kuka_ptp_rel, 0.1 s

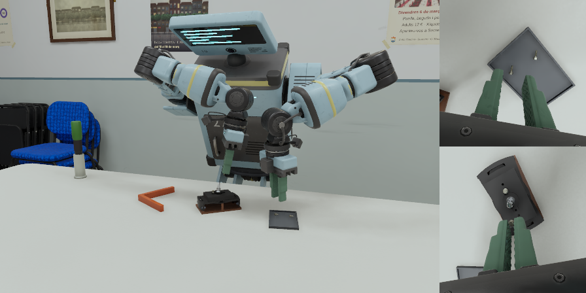R joints 139 -5 -109 91 -76 79 158, 440 59 119, 8 -17 -98, -92 -38 -1, 6. L joints -40 140 55 111 101 -69 18, 460 219 64, -9 5 -99, 70 71 -3, 24. Torso joints 355. Base. Camera 1408 363 397, -93 -31 -20, -32 95 0

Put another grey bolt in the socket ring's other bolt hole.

R: PTP_REL {A1 -1.09, A2 -0.73, A3 -1.01, A4 -0.79, A5 -0.30, A6 -0.45, A7 1.73}
R: GRIP(3.4)
L: PTP_REL {A1 -0.53, A2 0.02, A3 -0.44, A4 0.06, A5 -1.03, A6 0.78, A7 1.84}
